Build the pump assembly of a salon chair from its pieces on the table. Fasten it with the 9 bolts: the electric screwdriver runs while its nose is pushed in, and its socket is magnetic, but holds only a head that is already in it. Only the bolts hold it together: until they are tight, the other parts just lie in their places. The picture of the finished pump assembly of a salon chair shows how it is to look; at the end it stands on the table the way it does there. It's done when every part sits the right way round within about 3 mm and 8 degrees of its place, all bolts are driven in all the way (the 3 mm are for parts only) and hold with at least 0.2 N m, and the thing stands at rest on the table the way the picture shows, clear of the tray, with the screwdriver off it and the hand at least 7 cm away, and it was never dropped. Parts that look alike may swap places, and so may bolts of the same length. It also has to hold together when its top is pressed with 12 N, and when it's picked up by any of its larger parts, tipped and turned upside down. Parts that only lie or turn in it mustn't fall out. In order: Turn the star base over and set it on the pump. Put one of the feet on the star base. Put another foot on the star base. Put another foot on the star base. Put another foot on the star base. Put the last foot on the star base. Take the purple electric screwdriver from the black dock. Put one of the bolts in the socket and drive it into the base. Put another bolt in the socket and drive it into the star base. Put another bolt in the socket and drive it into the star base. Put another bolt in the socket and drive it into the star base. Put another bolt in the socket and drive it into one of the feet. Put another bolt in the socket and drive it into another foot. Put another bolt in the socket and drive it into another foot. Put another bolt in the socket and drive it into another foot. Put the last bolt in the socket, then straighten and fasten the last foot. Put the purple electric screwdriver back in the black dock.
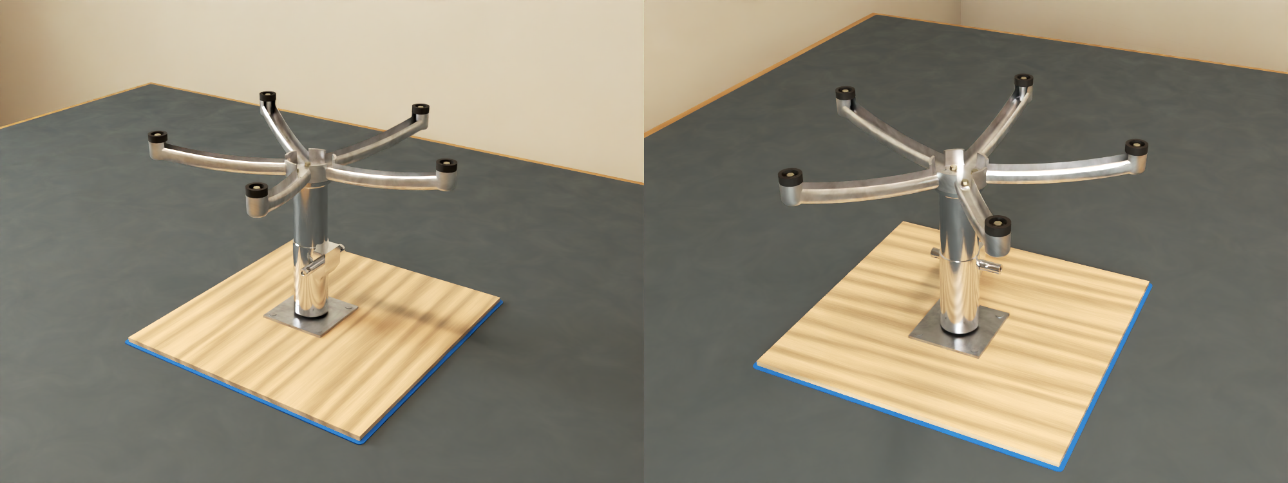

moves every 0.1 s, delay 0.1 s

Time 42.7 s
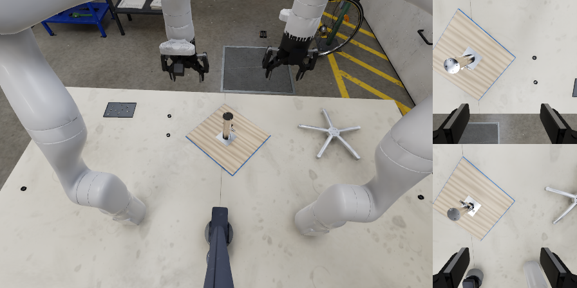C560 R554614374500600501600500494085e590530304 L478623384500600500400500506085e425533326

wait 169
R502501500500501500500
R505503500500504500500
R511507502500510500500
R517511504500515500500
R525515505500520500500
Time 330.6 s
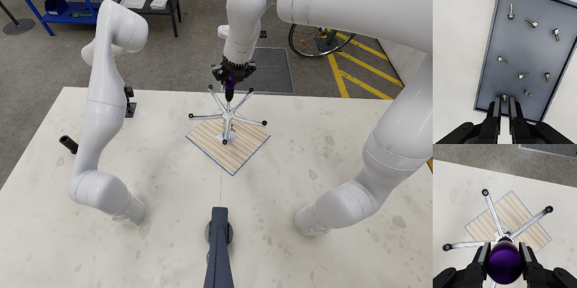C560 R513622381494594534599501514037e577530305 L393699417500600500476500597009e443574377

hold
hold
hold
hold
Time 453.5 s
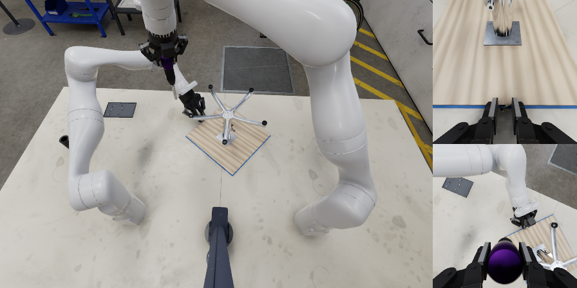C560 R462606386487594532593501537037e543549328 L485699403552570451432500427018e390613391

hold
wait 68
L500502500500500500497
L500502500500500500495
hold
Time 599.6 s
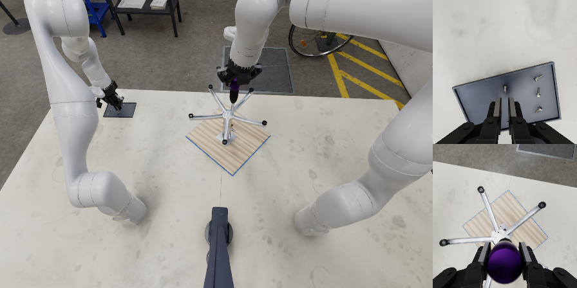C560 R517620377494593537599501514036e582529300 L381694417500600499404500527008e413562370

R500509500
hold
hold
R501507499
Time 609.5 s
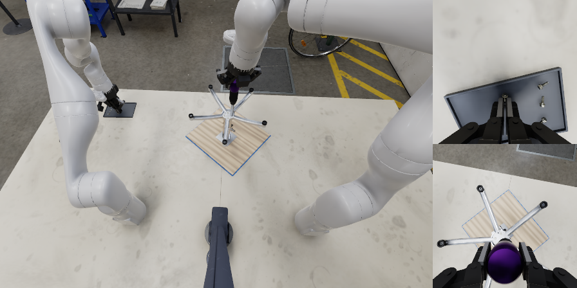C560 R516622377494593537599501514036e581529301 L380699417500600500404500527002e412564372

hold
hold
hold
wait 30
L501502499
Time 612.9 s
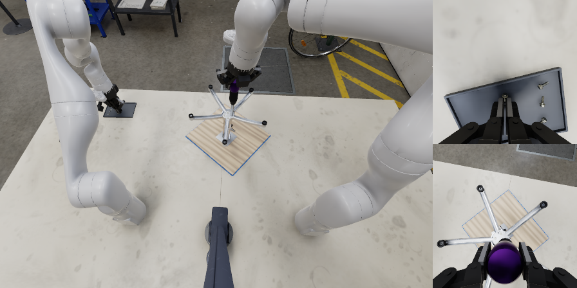C560 R516622377494593537599501514036e581529301 L380699417500600500404500527002e412564372

R501506499 L501499499500501500500
R501503499 L503495498500503499500
R501500500 L505489497500508498500
R500495500 L508484497500514496500
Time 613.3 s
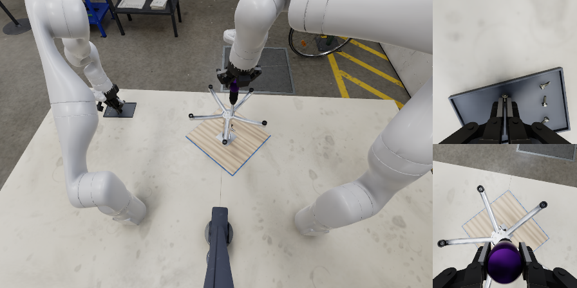C560 R517622377494593537599501514036e581529300 L381698416501600500405501531002e412563371

R499489500 L513483494499520494500
R494479500 L517483492499524492500
R487472502 L520483491500527491500
R479474504499498499500 L521484490500528490500
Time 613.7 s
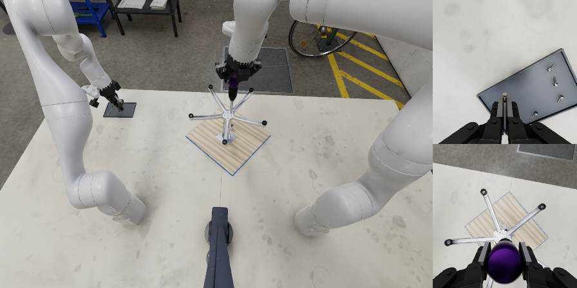C560 R515616377494593537599501514036e582529300 L387691413510599497419510558002e408558366

R469476506500496499500 L523484490501528490500
R460479506500495500500 L523485490503528490500
R455486506500494500500 L524486490504528489500
R453491507501493500500 L524487490504528489500
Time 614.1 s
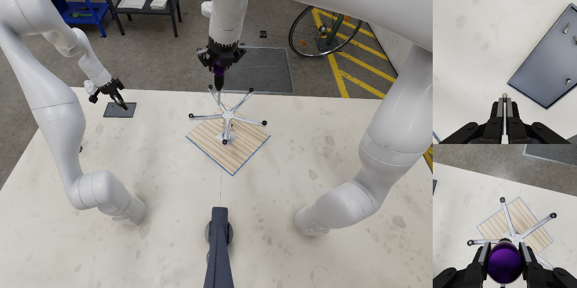C560 R501606380493593536598500519036e576532309 L397684408522597493453517587002e402555361

R451494507501493500500 L525487491505528488500e482497490
R450495508501493501500 L525487491506527488500
R451498508501493501500 L524488490507527488500
R455501507501493501500 L526488490509527488500
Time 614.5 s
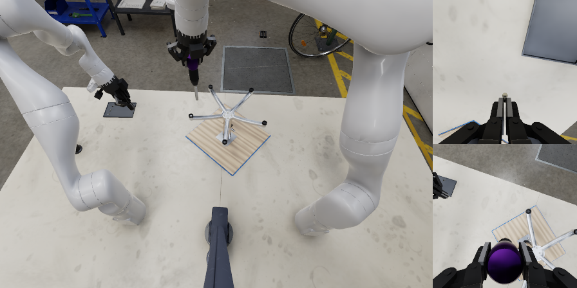C560 R480604384489593535596500530036e562538321 L407678403534593489495514599002e395553356

R460503506501494500500 L525489490509526488500
R469504506 L525489491510525487500
R478505503500498501500 L525489492511525487500
R488503502 L525490492512524487500
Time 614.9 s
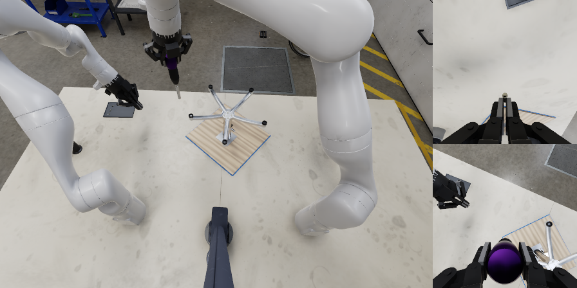C560 R465606386487593535593500536036e547547328 L417673399546588486535496594002e390552353

R495501501 L525490492513524487500
L524491492513523487500
L524490493514523486500e479507495
L523490493515522486500
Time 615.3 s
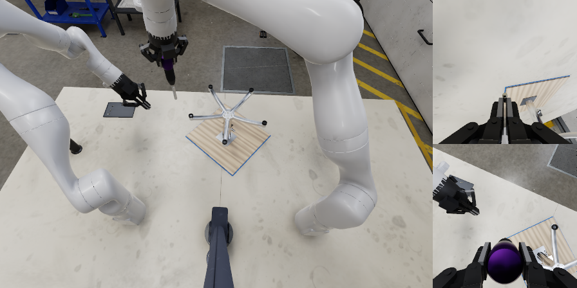C560 R462607387486593535593501537036e545548329 L428669396557581484562471573002e384553351

L522490493516522486500
L522491493517521486500
L520492494518520486500
L519492494519519486500
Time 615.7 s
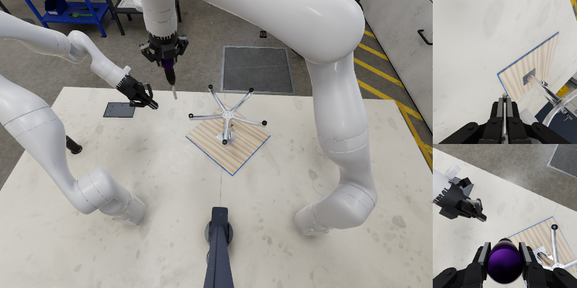C560 R462606387485593535593501537036e545548329 L437665393567572482572443539002e375556349

L519492494519519486500
L518492495519518486500
L518492495520518486500
L516493495521517486500
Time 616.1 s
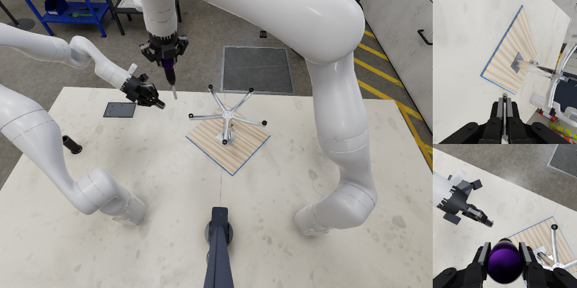C560 R462606387485593535593501537036e545548329 L445662390576562481563423500002e366562348

L515493496521516486500
L513493497522515486500
L513493497523515486500e474528499
L511494497523514487500
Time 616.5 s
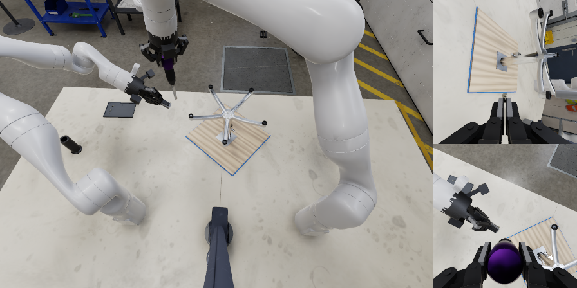C560 R462606387485593535593501537036e545548329 L451659389583552480542418460002e357571348

L510494497523513486500
L508494498523513486500
L507495499524512486500
L505495499524511486500
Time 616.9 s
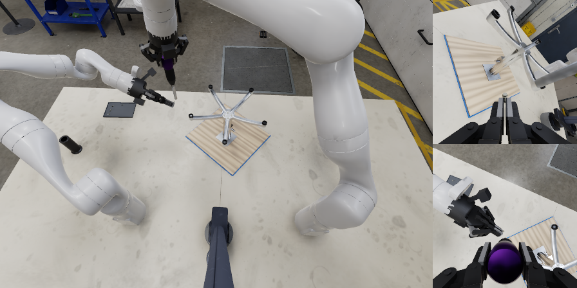C560 R462606387485593535593501537036e545548329 L455657388589541479514433428002e346584349

L504496498524510486500
L502495499525509486500
L501496499525509487500
L500496500524508488500
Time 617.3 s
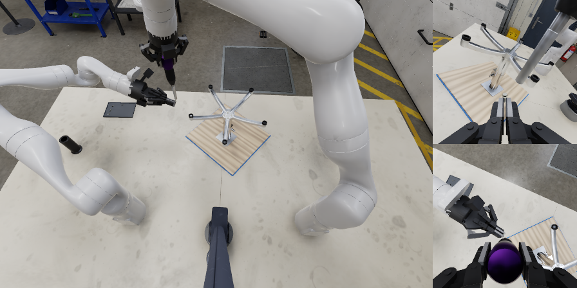C560 R462606387485593535593501537036e545548329 L457655388593530479490463407002e338600348

L499497500521507488500
L498498500517506490500
L498499500512504494500
L499499500507502497500
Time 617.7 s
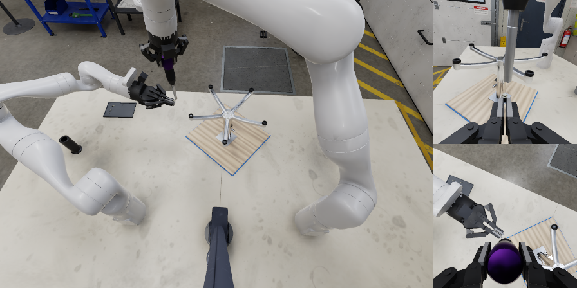C560 R462606387486593535593501537036e545548329 L457654388595521477478494403002e333615347

L500500500
hold
L500500500500500500500
hold
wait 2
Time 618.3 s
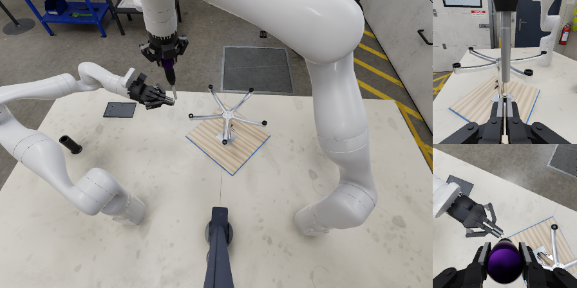C560 R462606387486593535593501537036e545548329 L456654388595520477477499403002e332618347

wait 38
L501499500
L503498499
L505497498
L506496498
L505496499
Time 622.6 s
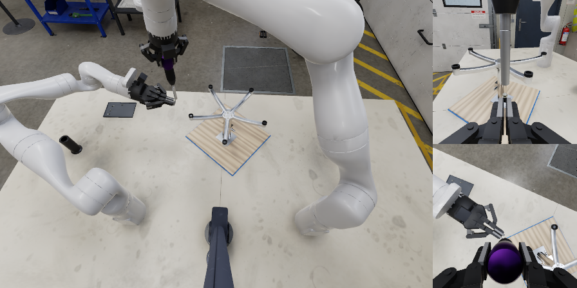C560 R462606387486593535593501537036e545548329 L458653388595520477476499403002e332617347

L504496498
L503496498
L501495499
L500495500
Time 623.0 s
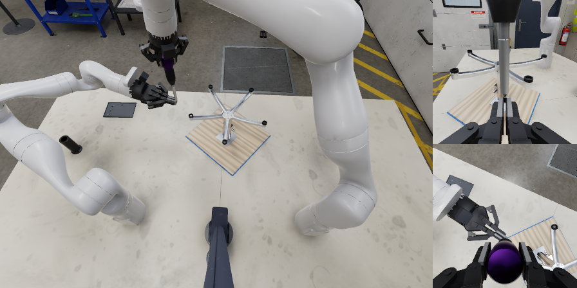C560 R462606387486593535593501537036e545548329 L460651387595521477476499403002e333616348

L499497501
hold
L499499500
L500499499
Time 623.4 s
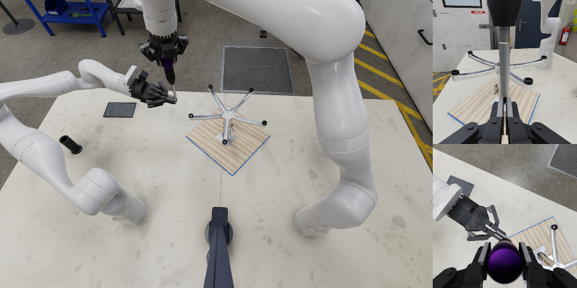C560 R462606387485593535593501537036e545548329 L459650387595521477476499403002e333615348

L501499498
L502499499
L502499501
L501499502
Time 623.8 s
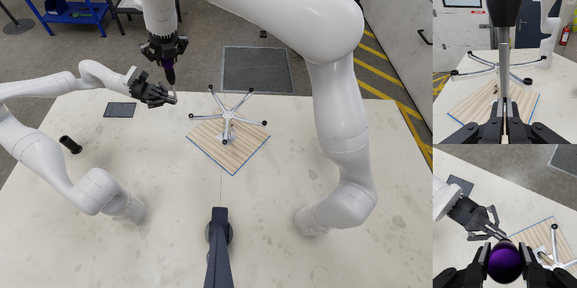C560 R462606386486593534593501537036e545548329 L460650387595521477477499403002e333615347

L500499502
L498499502
L498499500
L498499498
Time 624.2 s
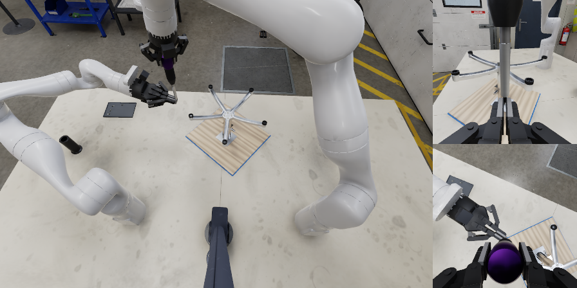C560 R462606387486593535593501537036e545548329 L460650388595521477476499403002e333615348

L499499497
L500499498
hold
L500499499
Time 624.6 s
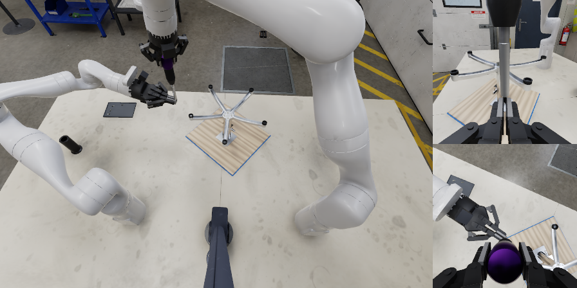C560 R462606386485593534593501537036e545548329 L459650387595521477477499403002e333615347

hold
hold
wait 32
L501498501
L501496502
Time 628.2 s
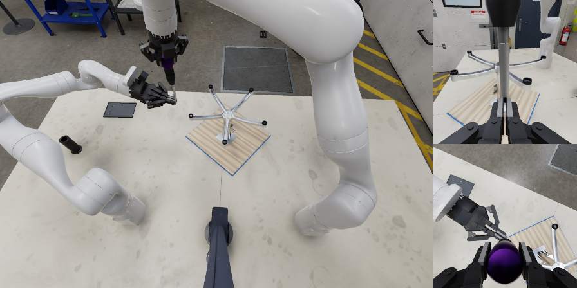C560 R462606386485593534593501537036e545548329 L459650387595521477477499403002e333615347

L501495502
L501495501
L501495500500500498500
L500495500500500497500
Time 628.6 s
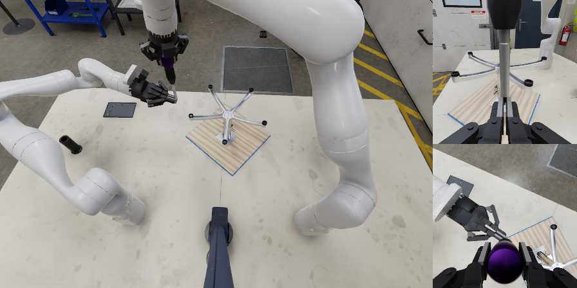C560 R463605387486593534593501537036e545548329 L460649387595521477477499403002e333614348

L500496499499500494500
L502497499498500491500
L502499499497500489500
L502499499497500488500
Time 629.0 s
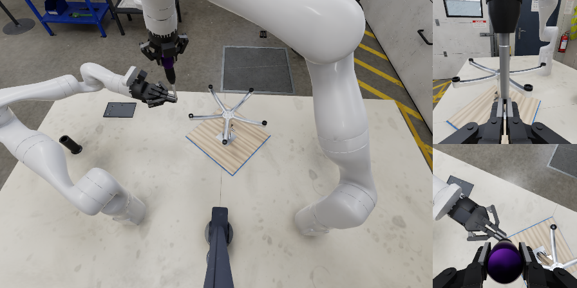C560 R463605387485593535593501537036e545548329 L460648387596512476476499403003e332620348

L502499499498500490500
L501499500499500494500
R499503500 L501500500
L501503500
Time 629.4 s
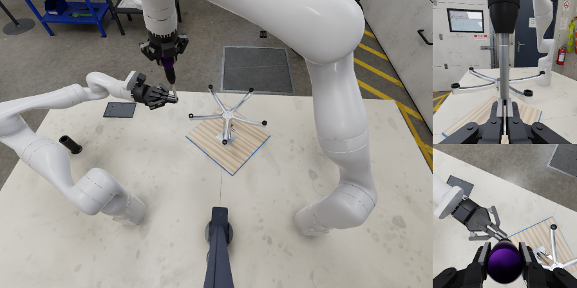C560 R463605387485593535593501537036e545548329 L461649387597500476476499403002e332632348

hold
hold
hold
hold
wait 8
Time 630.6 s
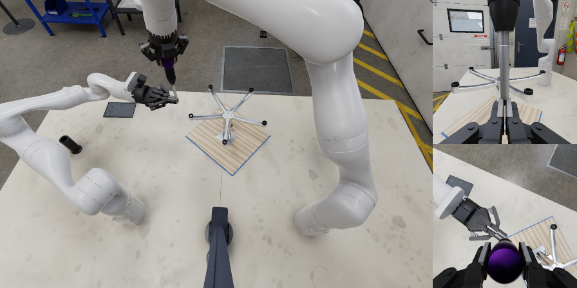C560 R463606387486593534593501537036e545548329 L461650387597500476476499403001e332634348

hold
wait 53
L500499500500500499509
hold
hold
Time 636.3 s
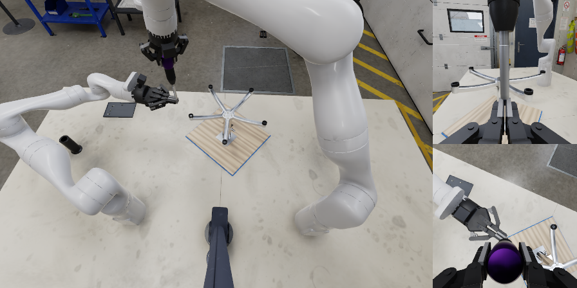C560 R463606387486593534593501537036e545548329 L461650387597500476476499403001e332634348

hold
hold
hold
hold
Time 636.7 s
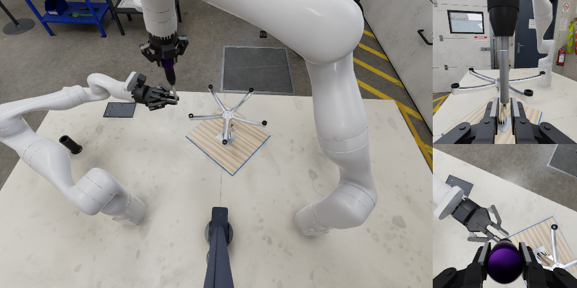C560 R462606387486593535593501537036e545548329 L461649387597499476476499403015e332634348

L498502501
L495503501499500501500
R501497500 L490505502497500503500
R502494500 L486506504493500505500
